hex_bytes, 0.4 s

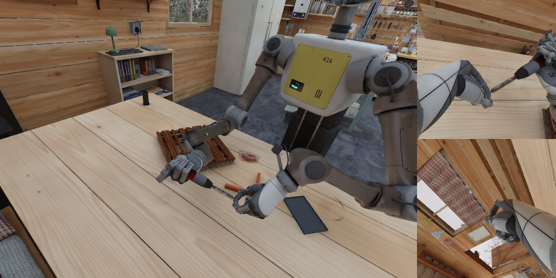R -46 330 374, 6 -85 -53, -57 41 -72, 0, tips 25 84 119, 26 83 97, 6 36 62, -12 32 59. L 127 476 366, -56 71 44, 42 -21 88, 0, tips 19 -45 123, 20 -56 123, 7 -49 67, -11 -47 60. Base. Camera 605, 5 57 82, 100 -9 0

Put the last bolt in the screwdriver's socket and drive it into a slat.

800800800800800800FEC80080080080080080080080080080080080080281C80680B806640FF1800800800800800800800800800800800800800800800
